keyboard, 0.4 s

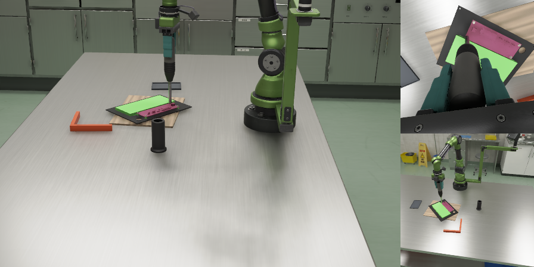R -98 508 1953, -1 100 0, -19 -1 -98, 37. Camera 712, 0 38 92, 100 -1 0

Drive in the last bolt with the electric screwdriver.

> f3 x9
